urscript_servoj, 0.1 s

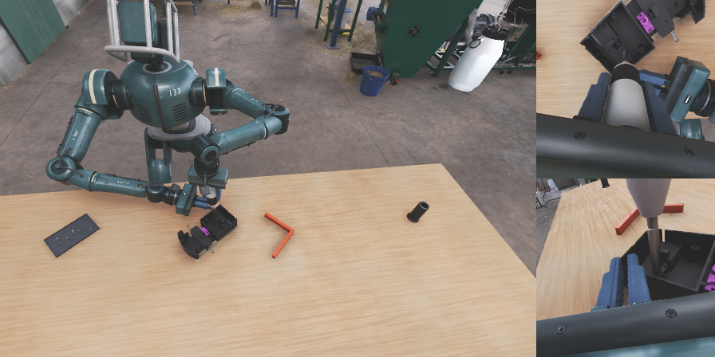R joints 66 20 -97 96 -25 -4 -88, 441 164 67, 24 95 -20, 97 -25 0, 7. L joints 98 39 -86 94 -82 99 41, 480 171 178, 0 0 -100, -27 -96 0, 37. Torso joints 284. Base. Camera 1007 234 863, -64 15 -75, 15 99 6
servoj([1.1594, 0.3541, -1.6893, 1.6813, -0.4351, -0.0695, -1.5444]) # right
rq_move(238) # right
servoj([1.7183, 0.6749, -1.5008, 1.6475, -1.4385, 1.7218, 0.7120]) # left
rq_move(170) # left
set_torso([0.284])
set_base([0.000, 0.000, 0.0000])

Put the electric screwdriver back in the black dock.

servoj([1.1665, 0.3541, -1.7028, 1.6772, -0.4280, -0.0689, -1.5397]) # right
rq_move(235) # right
servoj([1.7228, 0.6743, -1.5060, 1.6493, -1.4430, 1.7216, 0.8700]) # left
rq_move(252) # left
